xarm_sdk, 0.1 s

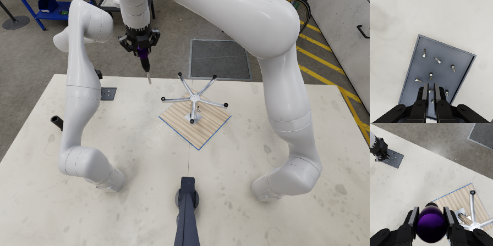R 446 189 1164, 30 15 -94, 43 -90 0, 37. L 556 537 806, 0 0 -100, 93 37 0, 8. Camera -93 4 1570, 51 3 -86, 6 -100 0
right.set_servo_cartesian([445.6, 188.8, 1164.5, -179.8, -19.8, 25.4])
right.set_gripper_position(364)
left.set_servo_cartesian([556.1, 536.8, 806.2, 180.0, -0.1, 111.9])
left.set_gripper_position(76)

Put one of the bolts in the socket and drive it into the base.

right.set_servo_cartesian([445.4, 188.7, 1165.4, -179.8, -19.8, 25.4])
right.set_gripper_position(267)
left.set_servo_cartesian([556.2, 536.6, 805.7, 179.9, 0.0, 111.7])
left.set_gripper_position(88)
